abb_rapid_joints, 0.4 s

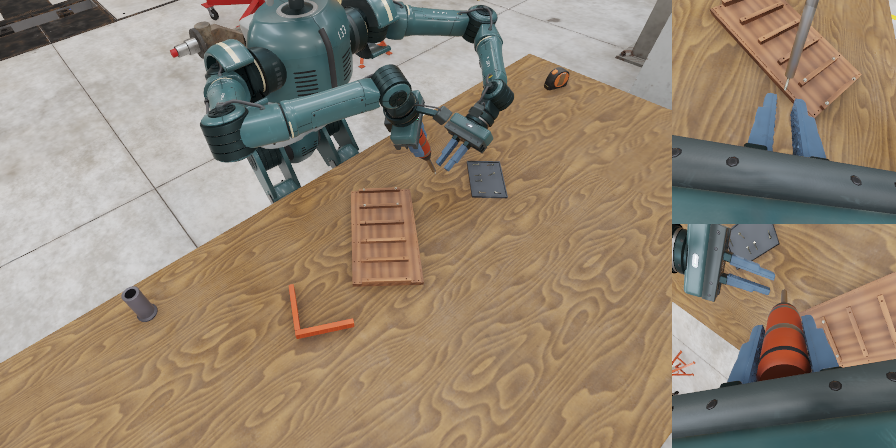R joints 106 27 -92 98 -66 67 -145, 440 22 254, 0 47 -88, 57 -72 -39, 36. L joints 73 61 -85 105 -52 51 -65, 439 129 128, 0 -81 -59, -100 -1 2, 17. Torso joints 326. Base. Camera 920 -545 851, -54 36 -76, 62 78 -7
T_ROB_R: MoveAbsJ [105.5,27.4,-91.8,98.3,-65.9,66.7,-145.2], vmax, fine, tool0;
T_ROB_R: g_MoveTo 36.4;
T_ROB_L: MoveAbsJ [73.2,60.7,-85.0,104.6,-52.1,50.9,-65.3], vmax, fine, tool0;
T_ROB_L: g_MoveTo 16.6;
Set_torso [325.6];
Set_base [0.0,0.0,0.0];

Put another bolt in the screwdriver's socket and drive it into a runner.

T_ROB_R: MoveAbsJ [106.5,27.0,-92.7,98.2,-66.0,67.5,-141.2], vmax, fine, tool0;
T_ROB_R: g_MoveTo 0.0;
T_ROB_L: MoveAbsJ [79.0,62.0,-89.3,104.0,-56.8,54.9,-43.1], vmax, fine, tool0;
Set_base [0.1,0.1,0.0];
